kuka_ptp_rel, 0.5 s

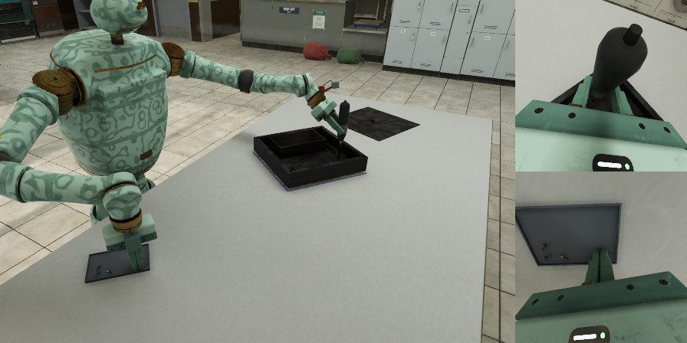R joints 70 63 -66 95 107 -102 93, 511 -392 775, 0 0 -100, 54 84 0, 2. L joints 75 42 -50 71 62 -66 44, 765 369 903, 75 3 -66, 4 -100 0, 35. Torso joints 221. Base. Camera 1088 -805 1407, -43 75 -50, 87 50 0

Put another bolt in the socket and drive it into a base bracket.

R: PTP_REL {A1 0.08, A2 -0.15, A3 -0.03, A4 -0.17, A5 0.02, A6 -0.11, A7 0.03}
R: GRIP(0.0)
L: PTP_REL {A1 -1.11, A2 -0.41, A3 -0.17, A4 -1.02, A5 -1.15, A6 2.01, A7 -0.66}
L: GRIP(25.8)
